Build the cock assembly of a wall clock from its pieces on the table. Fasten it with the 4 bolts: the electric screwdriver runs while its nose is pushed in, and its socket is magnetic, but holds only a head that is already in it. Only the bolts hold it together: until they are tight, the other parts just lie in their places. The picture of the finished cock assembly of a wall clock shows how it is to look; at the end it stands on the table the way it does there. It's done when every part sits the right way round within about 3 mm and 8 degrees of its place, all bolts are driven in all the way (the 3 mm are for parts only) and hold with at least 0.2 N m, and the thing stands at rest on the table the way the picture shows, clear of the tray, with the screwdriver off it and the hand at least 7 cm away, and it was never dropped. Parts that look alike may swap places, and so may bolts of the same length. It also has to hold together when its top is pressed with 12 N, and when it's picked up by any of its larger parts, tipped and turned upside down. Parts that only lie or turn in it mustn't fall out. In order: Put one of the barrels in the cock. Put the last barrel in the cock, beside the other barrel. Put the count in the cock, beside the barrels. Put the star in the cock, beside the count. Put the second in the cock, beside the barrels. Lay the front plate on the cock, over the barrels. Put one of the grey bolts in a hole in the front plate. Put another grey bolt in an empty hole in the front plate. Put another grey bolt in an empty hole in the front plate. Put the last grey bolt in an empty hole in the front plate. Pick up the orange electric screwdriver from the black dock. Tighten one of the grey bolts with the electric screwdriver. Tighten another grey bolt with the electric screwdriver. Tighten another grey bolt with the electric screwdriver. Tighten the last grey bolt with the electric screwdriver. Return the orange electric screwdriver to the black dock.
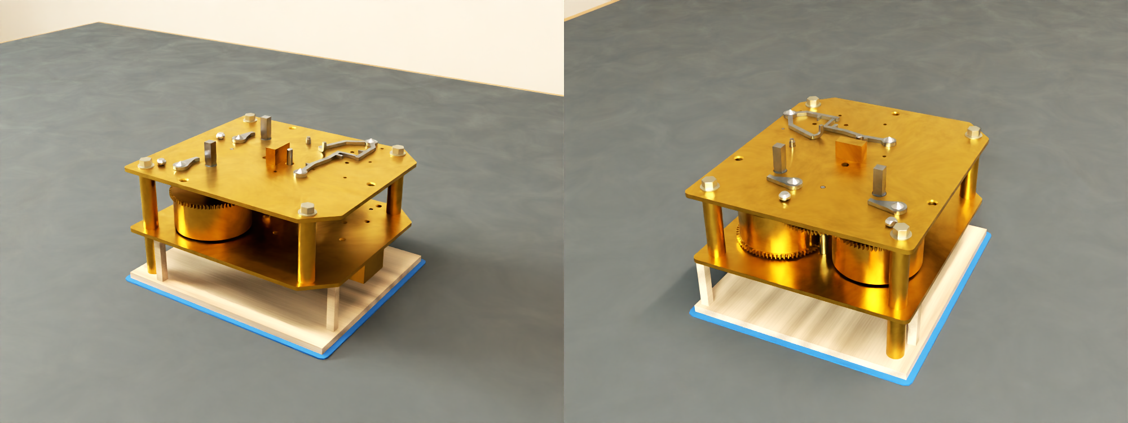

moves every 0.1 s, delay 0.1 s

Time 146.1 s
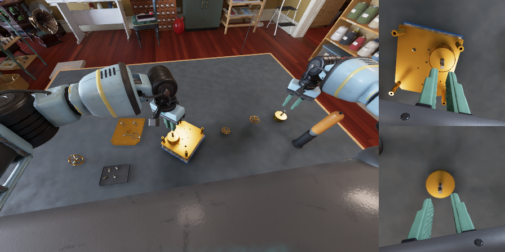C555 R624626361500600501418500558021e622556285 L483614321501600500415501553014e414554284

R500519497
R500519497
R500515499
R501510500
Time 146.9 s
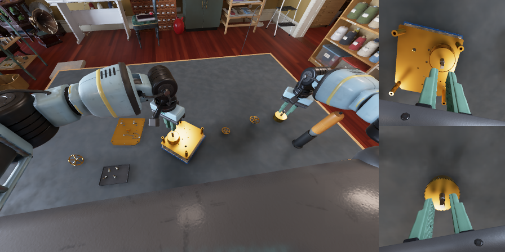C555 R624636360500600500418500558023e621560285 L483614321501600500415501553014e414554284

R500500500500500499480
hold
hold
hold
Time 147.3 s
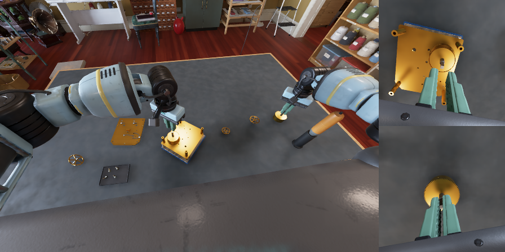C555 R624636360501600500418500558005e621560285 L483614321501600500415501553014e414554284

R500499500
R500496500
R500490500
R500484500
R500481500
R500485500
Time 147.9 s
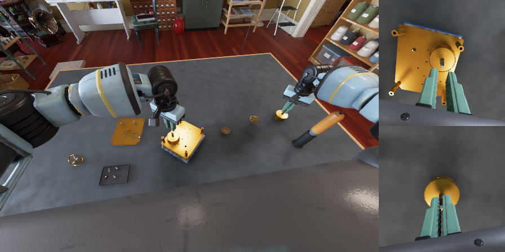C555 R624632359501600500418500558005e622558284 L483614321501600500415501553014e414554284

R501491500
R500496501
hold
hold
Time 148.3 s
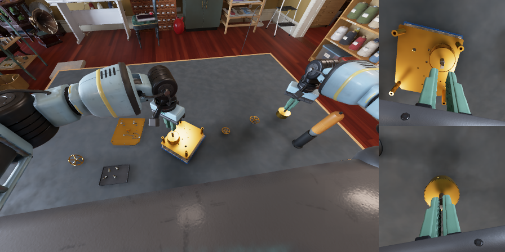C555 R624628360501600500418500558005e623556284 L483614321501600500415501553014e414554284

hold
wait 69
L500500500500500500504
R497497499 L496501500500499501500
R493495497500502500500 L490502499499497503500
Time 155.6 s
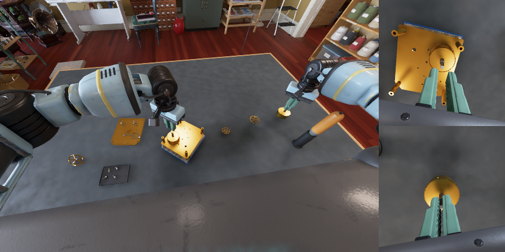C555 R624628360501600500418500558005e623557284 L483614321501600500415501553018e414554284

R484489494500506500500 L479504496498493506500
R476484491500509501500 L468506494497489509505
R468480487500511501500 L457508492496486511500
R462478484500513500500 L450510490496485513504
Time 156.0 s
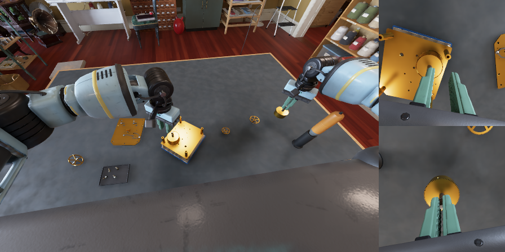C555 R617624357500600501423500564005e625555281 L474616319492600497411495545023e411554283

R459479484500514500500 L448511490497484515500
R458482484499514501500e502492499 L447511491497483516504
R456488484499515501500 L448510491498483516500
R454491484500516500500 L448509491499484516500
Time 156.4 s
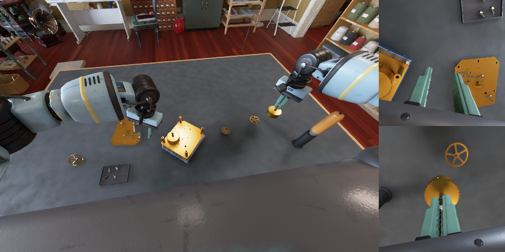C555 R600616350500600500437500578005e628552279 L452620315474596488405477523031e404554280

R453494483500516500500 L448510490499485517500e487496494
R453493483500516501500 L447510490500485517500e489489496
R452493483499516501500 L447510491501485517500
R451493484499516500500 L446510491502486518500
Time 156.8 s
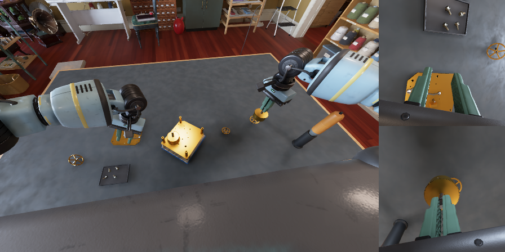C555 R581613343500600500457500590005e626552281 L430625311455587478411454502031e398552277

R452494483500516500500 L447511490503487518500
R454494483500516500500e484500515 L447509490504487518500
R455495483500516500500 L450508490504488518500
R454495484500516500500 L453509490504490517500
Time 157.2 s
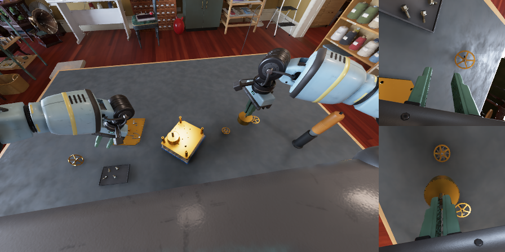C555 R560610336500600500480500598005e620553287 L407629307439574471428433482031e393553273

R454494484500516501500 L460511491503493513500
R454493484500516501500 L469512491502495508500
R455494483500516500500 L480510493501497504500
R454495483500516500500e468501518 L489507495
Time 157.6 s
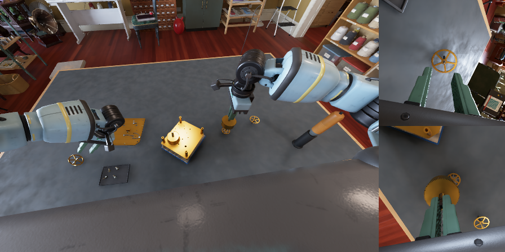C555 R540608328500600500504500600005e610554295 L389633303430562466445422471031e389556270

R454495482500516500500 L495503498
R454495482500516500500
R454496482500516500500 L500500500
R454498483500516501500
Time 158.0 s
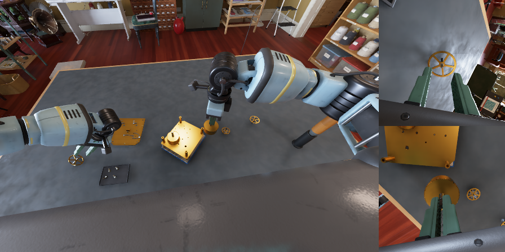C555 R520606321500600499527500596005e595555302 L386635301429561465446421470031e388557269

R457502484500515501500
R461506485499513500500
R471510488499510500500
R481513492500506500500
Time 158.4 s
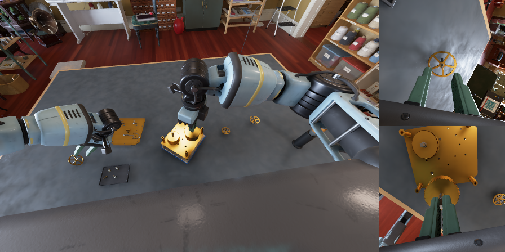C555 R502607314500600499548501588005e578558306 L386635302429561465446421470031e388557269

R491513496501503500500
R497510499
R500505500
hold
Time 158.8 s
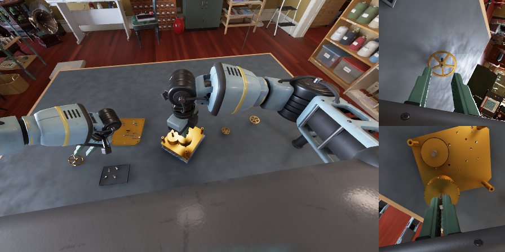C555 R496612312500600499553500585005e573561306 L386635302429561465446421470031e388557269

hold
hold
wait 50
R500501500
R500505500
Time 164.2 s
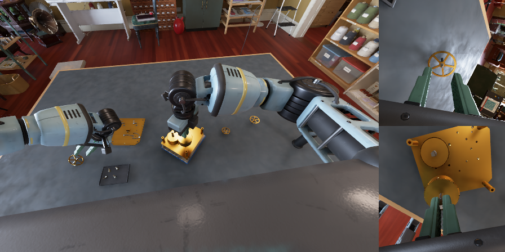C555 R497613312500600499553500585005e573561306 L386635302429561465446421470031e388557269

R500511500
R500517500
R500519500
R501517499
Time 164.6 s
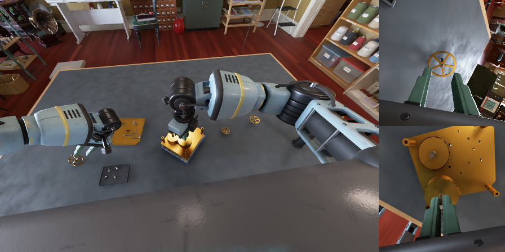C555 R497618312500600499553501585005e573563306 L386635302429561465446421470031e388557269

R501513500
R501509500
R500506500
hold
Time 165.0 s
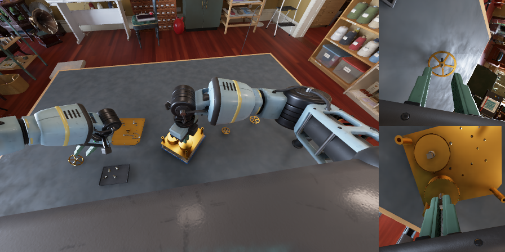C555 R497624312500600499553501585005e574567305 L386635302429561465446421470031e388557269

R500501500
hold
hold
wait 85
R500501500
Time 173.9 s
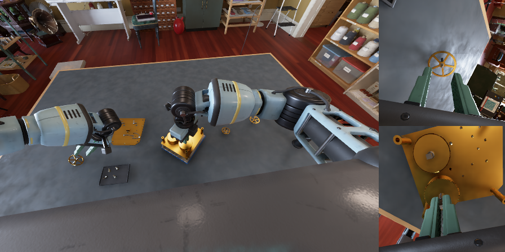C555 R497625312500600499553500585005e574567305 L386635302429561465446421470031e388557269

R500503500
R500503500
hold
hold
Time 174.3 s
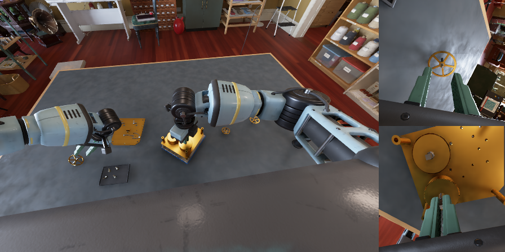C555 R497626312500600499553500585005e574568304 L386635302429561465446421470031e388557269

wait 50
R500500500500500500515
R500500500500500500509
hold
hold
R500499500
R500497500
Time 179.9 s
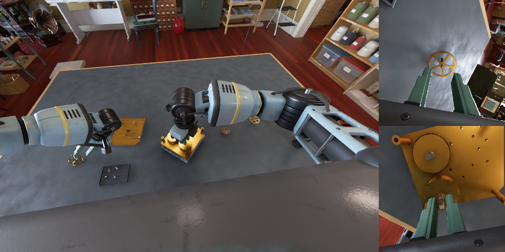C555 R497626312500600499553500585014e574568304 L386635302429561465446421470031e388557269

R500492500e500492503
R500486500
R500482500
R500480500
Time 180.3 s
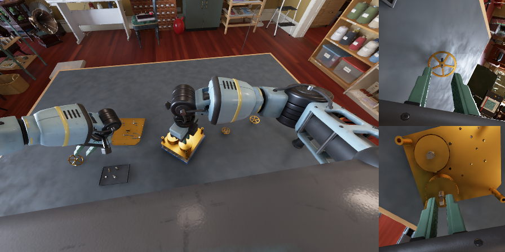C555 R497622312500600499553500585014e574565305 L386635301429561465446421471031e388557269

R500482501
R500488500
R499493500
hold
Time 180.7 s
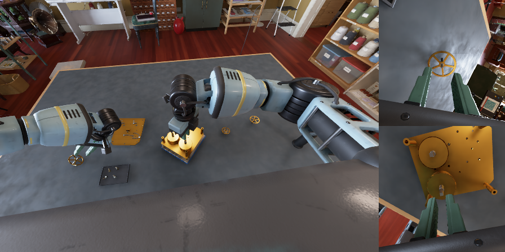C555 R497615312500600499553500585014e574561306 L386635301429561465446421470031e388557269

hold
hold
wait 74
R501500500
R504501502
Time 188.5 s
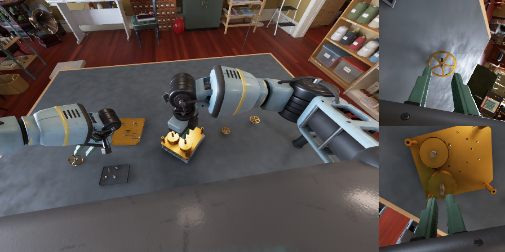C555 R497614312500600499553500585014e574561306 L386635301429561465446421470031e388557269

R509502505500500500504
R520502509
R530502513500500500504
R538503517
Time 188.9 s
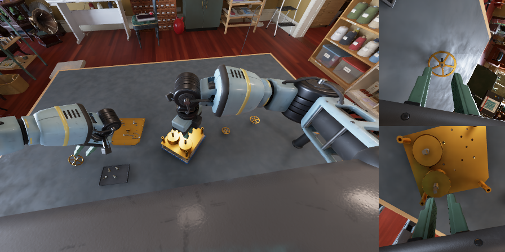C555 R501615314500600499553500585018e578561306 L386635301429561465446421470031e388557269

R543503519500501500504
R545504520
R546504520500500500503
R546504520
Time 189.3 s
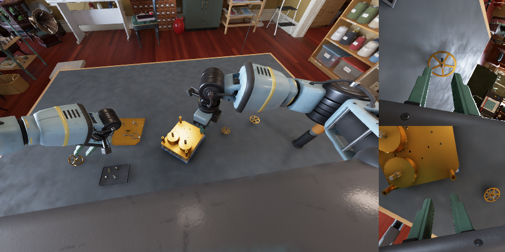C555 R519616322500600499554500584026e593560302 L386635301429561465446421470031e388557269

R547504521
R547505522
R546505522
R546505522
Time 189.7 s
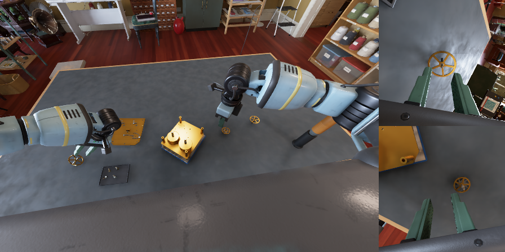C555 R539618331500600499553501585029e607559295 L386635301429561465446421470031e388557269

R545504522500500500506
R543503522e516493489
R542502521
R543503520501500499497
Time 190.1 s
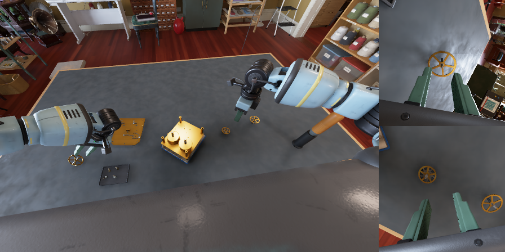C555 R558620341499600499553501585035e616557290 L386635301429561465446421470031e388557269

R544506519
R542507518500500500500
R537508517
R528511512
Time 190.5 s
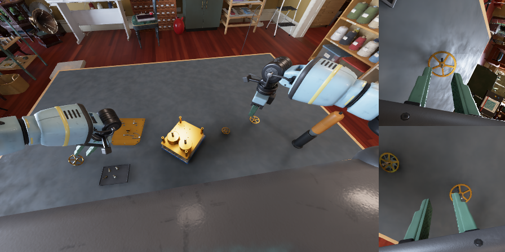C555 R577622349500600499553501585032e620556286 L386635302429561465446421470031e388557269

R518513507
R509512503
R503509501
hold
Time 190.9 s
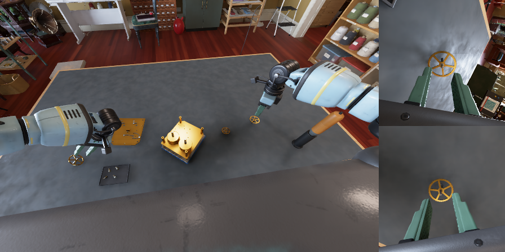C555 R585627353500600499553501585032e621558286 L386635302429561465446421470031e388557269

hold
hold
R500500500
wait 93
R500500500500500500494
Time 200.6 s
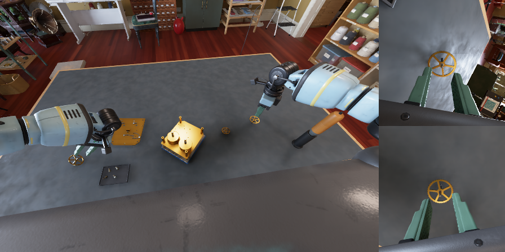C555 R586628353500600500553500585032e621558285 L386635302429561465446421470031e388557269

R500503500
R500507499500500500491
R500512497
R500517497500500499500
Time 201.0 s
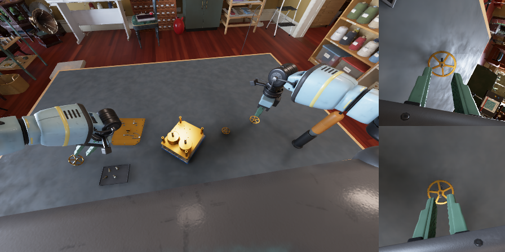C555 R586630352500600500553500585017e620559285 L386635302429561465446421470031e388557269

R500518497
R500516499
R501511500
R500508500500500500503
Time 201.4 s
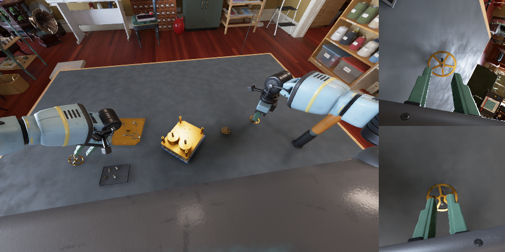C555 R586637352501600499553500585017e620562285 L386635302429561465446421470031e388557269

R500504500
R500502500500500500495
R500500500500500500480
hold
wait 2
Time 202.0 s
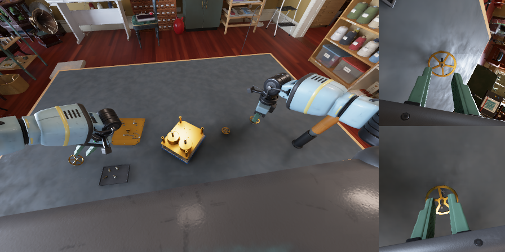C555 R586639352501600499553500585020e619563286 L386635302429561465446421470031e388557269

hold
hold
hold
R500498500
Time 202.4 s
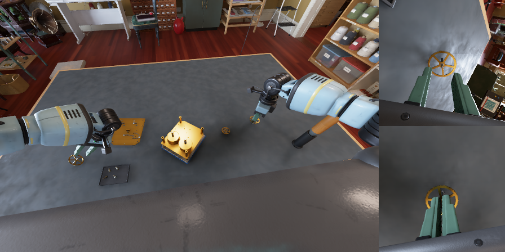C555 R586639352501600499553500585004e619563286 L386635302429561465446421470031e388557269

R500495500
R500490500
R500485500
R501484500
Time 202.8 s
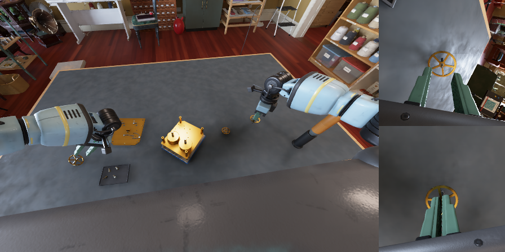C555 R586637352501600500553500585003e620562285 L386635302429561465446421470031e388557269

R501488500
R500494500
hold
hold
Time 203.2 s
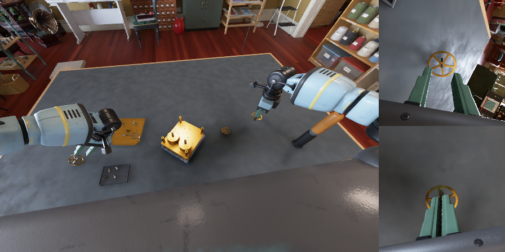C555 R586632352501600500553500585003e621560285 L386635302429561465446421470031e388557269

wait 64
R499499500
R493497499500502500500
R485493498500504500500
R473488495500506500500e496494506
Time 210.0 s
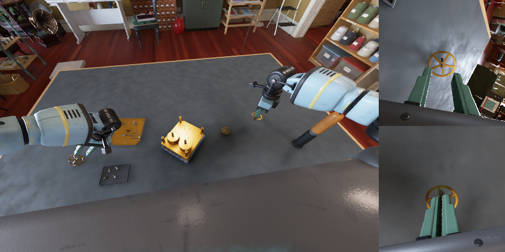C555 R585631351501600499554500584003e620560285 L386635302429561465446421470031e388557269

R463483492500509500500
R458480490500511500500
R456478491500511500500
R455479492500511500500
